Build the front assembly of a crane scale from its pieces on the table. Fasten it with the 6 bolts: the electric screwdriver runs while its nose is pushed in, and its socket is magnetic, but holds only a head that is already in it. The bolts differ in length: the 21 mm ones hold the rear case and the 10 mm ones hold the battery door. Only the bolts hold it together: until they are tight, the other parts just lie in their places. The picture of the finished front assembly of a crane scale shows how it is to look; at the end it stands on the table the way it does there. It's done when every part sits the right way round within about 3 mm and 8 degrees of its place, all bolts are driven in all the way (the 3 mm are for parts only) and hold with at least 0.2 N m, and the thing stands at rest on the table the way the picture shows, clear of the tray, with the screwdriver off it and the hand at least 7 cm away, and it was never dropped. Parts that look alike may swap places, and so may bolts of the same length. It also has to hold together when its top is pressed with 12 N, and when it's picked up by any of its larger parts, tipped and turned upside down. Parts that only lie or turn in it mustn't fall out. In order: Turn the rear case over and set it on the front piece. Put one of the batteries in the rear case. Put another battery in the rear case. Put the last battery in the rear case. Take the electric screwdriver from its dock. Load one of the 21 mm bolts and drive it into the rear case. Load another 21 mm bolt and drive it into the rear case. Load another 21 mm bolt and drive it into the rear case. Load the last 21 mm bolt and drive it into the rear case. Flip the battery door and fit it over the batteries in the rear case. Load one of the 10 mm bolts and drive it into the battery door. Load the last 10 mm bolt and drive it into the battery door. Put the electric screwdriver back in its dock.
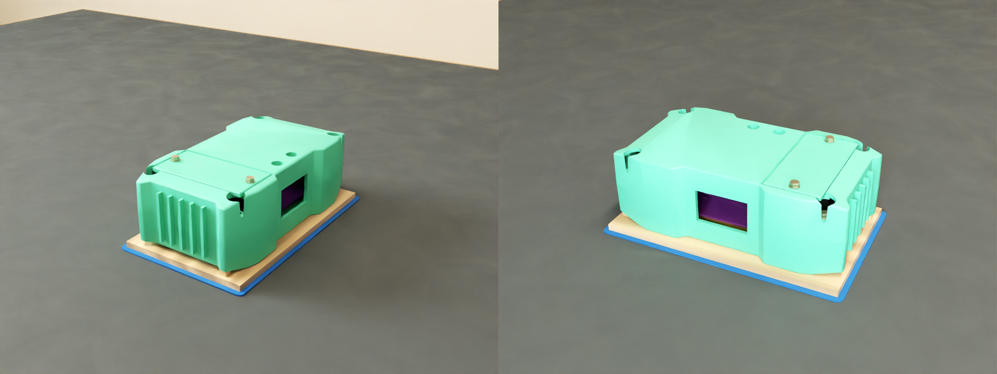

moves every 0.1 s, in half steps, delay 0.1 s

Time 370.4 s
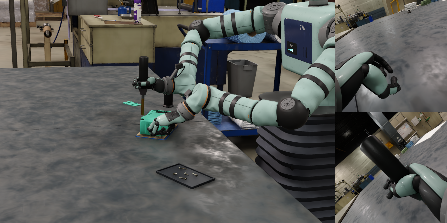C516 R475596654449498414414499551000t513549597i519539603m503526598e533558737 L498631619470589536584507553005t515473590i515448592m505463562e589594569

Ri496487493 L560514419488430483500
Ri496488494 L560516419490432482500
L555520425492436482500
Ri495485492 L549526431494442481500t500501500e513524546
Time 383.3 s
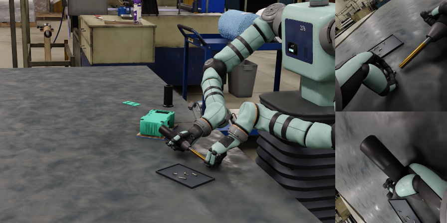C516 R505634614429486430473596508000t513547599i520542604m503527599e547591708 L538646597478596518571503570000t516466588i516454590m506464557e623606560

R504504494
R504502499
hold
hold
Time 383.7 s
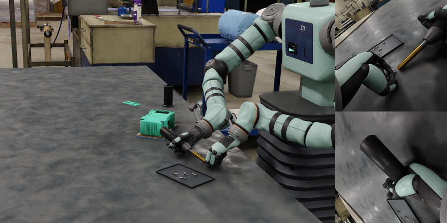C516 R506635613430487430473596509000t514547599i520542604m503528599e548592706 L538646598478596518571504570000t516465588i516454590m506464557e623606560

hold
Rm502507505
hold
Rt500494503
Rm501506504
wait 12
Rt501494503
hold
hold
hold
hold
hold
hold
hold
hold
hold
hold
hold
Rm501505503
hold
Rm501504502
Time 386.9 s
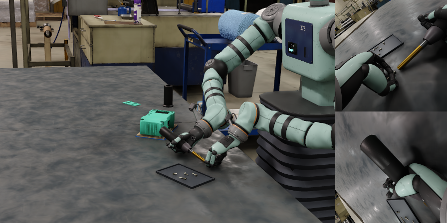C516 R506635613430488430474596509000t513546599i520541604m504529600e548591706 L538646598478596518571503570000t516465588i516454590m506464557e623606560

hold
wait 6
R508500499
R511498496
R513498496 Lt500499501
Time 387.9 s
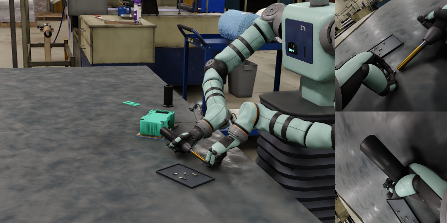C516 R506635612430488430474596509000t514546599i520541604m503528600e548592706 L538646598478596518571503570000t516465588i516454590m506464557e623606560

R511498496
R510498497
R507498496
R505498496
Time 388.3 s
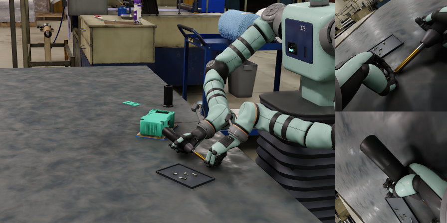C516 R508634612430487430473596509000t514546599i520541604m503528600e549592705 L538646598478596518571503570000t516465588i516454590m506464557e623606560

R507500496
R507500496498502501500
R509500495
R510500492
R510500492
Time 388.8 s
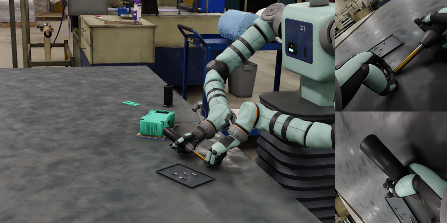C516 R508634611430487430473596509000t514546599i520541604m503528600e549592705 L538646598478596518571504570000t516465588i516454590m506464557e623606560

R510500492
R510500492
R510498492
R508498493 Li500502500
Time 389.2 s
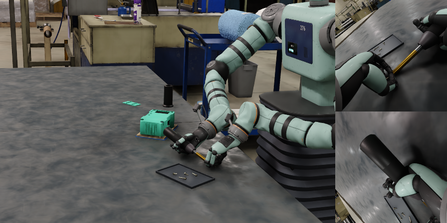C516 R509635611430487430473596509000t514546599i521541604m503528600e549593704 L538646598478596518571504570000t515465588i516454590m506464557e624606560

R508500493
R510500492m501505503 Lt501500501
hold
R508500493
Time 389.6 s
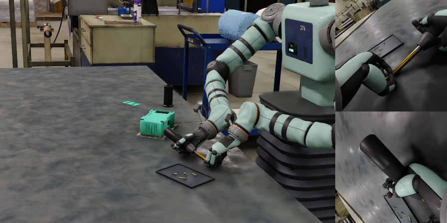C516 R509634610430487430473596509000t514546599i520541604m504529600e550593704 L539646597478596518571504570000t514465588i516454590m506464557e624606560

R510500492m501505503
hold
R510500492
Rm501504503
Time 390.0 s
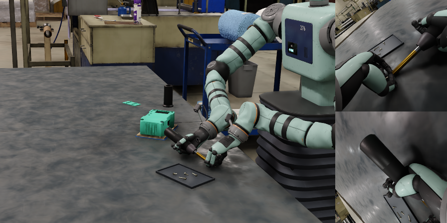C516 R510635610430487430473596509000t514546599i521542604m504529600e550593703 L539646597478596518571504570000t514465588i516454590m506464557e624606560

R508500493t500495503m501503502
R508500493 Lt502499500m500499499
Lt502498500i500503499
R508500493 Lm500499498
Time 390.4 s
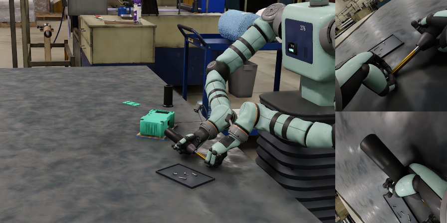C516 R510635609430487430473596509000t514546599i521542604m503529600e550593703 L539646597478596518571504570000t514465588i516454590m506463556e624606560

Lt503497500i501504499
Lm500500498
R508500493
hold
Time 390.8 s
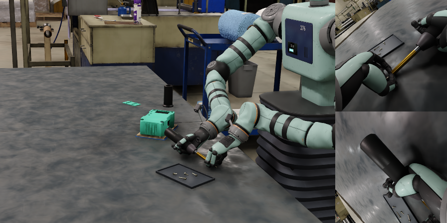C516 R510635609430487429473596509000t514546599i521542604m503529600e550593703 L539646597478596518571504570000t515465588i516454590m506462554e624606559

R508500493 Li500504498m500500499
hold
R505500496
R502498499 Lt502498500i501503499
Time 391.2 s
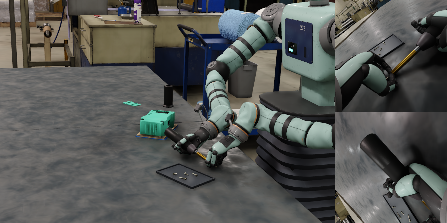C516 R510635609430487429473596509000t514545599i521542604m503529600e550593703 L539646597478596518571504570000t515465588i516454590m506463553e624606559

R500498500 Lt500499500i500501500
Lt500501500i500499500
R502498499 L499502503t500502500
L501498502t500503500i499498500
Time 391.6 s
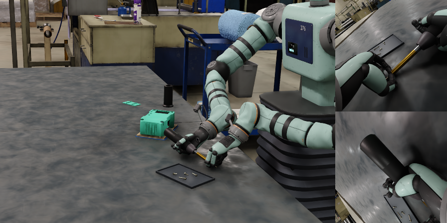C516 R510634610430487430474596509000t514545599i521542604m504529600e550593703 L539646597478596518571504570000t514465587i516454590m506463553e624606560

L501496502t500503501i499497501
L499494504t501503501i500497501
hold
Lt502502501i500499500
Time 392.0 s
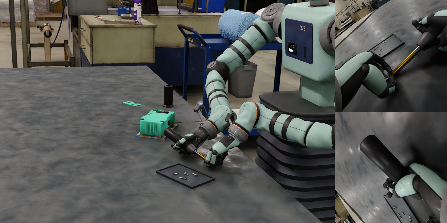C516 R509635610430487430474596509000t514545599i521542604m504529600e550593704 L539646597478596518571503570000t514469588i515450591m506463553e624606560

R503498501 L501496502
R501496502 L503494501
R497496505 L503492501t500499499
R494494508t500496502 L500490500i500500499
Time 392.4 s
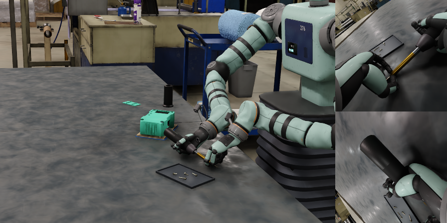C516 R509634610429487430474596509000t514545599i521542604m504529600e550593703 L539645598478596518571503570002t515470589i515449590m506463553e623606560

R494492508 L501488502
R496492508 L503488503t500501501i500500501m500501503
R495490510 L503490501t500503502i500499501m500500505
R493488511i498496499 L503490501i500499501m500500505
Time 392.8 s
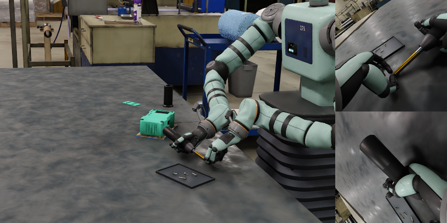C516 R508634611429486431473596508000t514546599i521542604m504529600e549593705 L539644598478596518571503570001t515470588i515449590m506463555e623606560

R491488511 L503492501m499500505e496494493
R492486513 Lt500502501m499500504
R495490510 Lm500500503
hold
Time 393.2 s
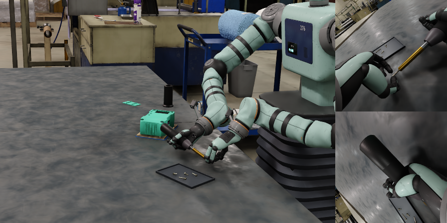C516 R506632613429486431473596508000t514545599i520542605m503529600e548592707 L539643598478596518571503570004t515473590i515448591m505463561e623605559

Rm501504503 Lm500500501
Lm500500501
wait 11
Rm500503501
hold
